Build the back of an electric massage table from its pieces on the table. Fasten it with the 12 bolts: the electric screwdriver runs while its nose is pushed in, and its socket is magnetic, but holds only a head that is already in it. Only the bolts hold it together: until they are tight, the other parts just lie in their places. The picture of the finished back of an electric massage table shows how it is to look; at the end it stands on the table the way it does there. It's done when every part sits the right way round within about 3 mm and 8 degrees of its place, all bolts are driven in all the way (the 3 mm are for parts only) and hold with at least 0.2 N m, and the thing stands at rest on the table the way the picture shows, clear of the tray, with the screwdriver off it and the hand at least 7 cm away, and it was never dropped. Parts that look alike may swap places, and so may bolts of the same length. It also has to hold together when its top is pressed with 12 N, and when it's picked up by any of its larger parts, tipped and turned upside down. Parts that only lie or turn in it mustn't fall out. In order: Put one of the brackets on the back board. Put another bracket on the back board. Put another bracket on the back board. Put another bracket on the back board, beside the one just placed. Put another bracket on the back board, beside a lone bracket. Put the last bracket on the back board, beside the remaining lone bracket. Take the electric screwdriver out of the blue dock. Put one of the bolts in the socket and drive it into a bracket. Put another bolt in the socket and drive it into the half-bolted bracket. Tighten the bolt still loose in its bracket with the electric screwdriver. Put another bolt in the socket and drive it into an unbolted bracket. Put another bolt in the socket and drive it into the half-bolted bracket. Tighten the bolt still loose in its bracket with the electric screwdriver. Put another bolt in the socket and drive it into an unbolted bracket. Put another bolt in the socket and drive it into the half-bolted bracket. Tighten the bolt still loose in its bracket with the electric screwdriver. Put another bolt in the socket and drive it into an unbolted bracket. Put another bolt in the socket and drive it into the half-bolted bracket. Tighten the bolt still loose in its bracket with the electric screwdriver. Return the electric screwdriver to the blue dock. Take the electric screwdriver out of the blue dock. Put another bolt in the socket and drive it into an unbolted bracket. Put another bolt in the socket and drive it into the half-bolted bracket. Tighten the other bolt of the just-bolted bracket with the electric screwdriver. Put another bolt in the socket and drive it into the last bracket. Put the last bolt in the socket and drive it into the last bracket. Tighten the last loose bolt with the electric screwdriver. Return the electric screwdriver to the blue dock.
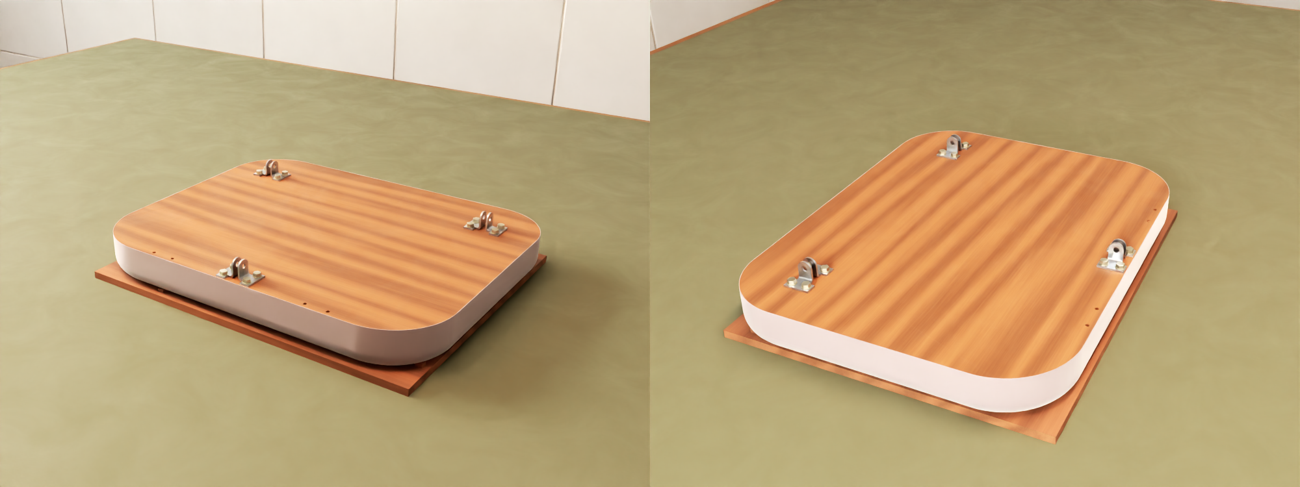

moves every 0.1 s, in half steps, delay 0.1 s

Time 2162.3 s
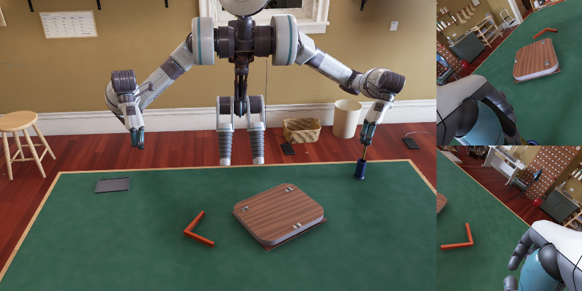C532 R422685546500600500524500403003t524542633i527575635m509555593e385702654 L657709586498600500555502584022t525462653i534419654m509419654e678696711

L500556500
L500556500
L498552501
L500544500
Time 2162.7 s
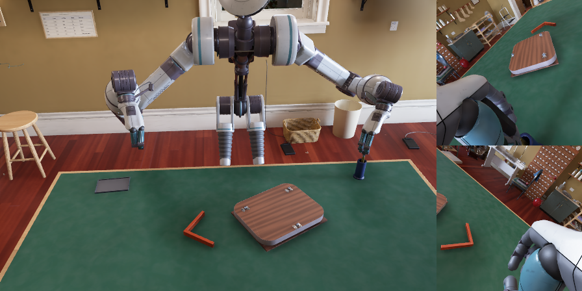C532 R422685546500600500524500403003t524542633i527575635m509555593e385702654 L657721586498600500555501584022t525462653i534419654m509419654e675700713

L500534500
L500524500
L498518501
L499514502
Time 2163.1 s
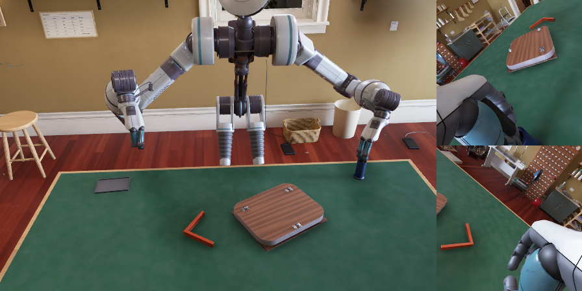C532 R422685546500600500524500403003t524542633i527575635m509555593e385702654 L657729586498600499554502584022t525462653i534419654m509419654e672702715

L501508502
L500504500
hold
hold
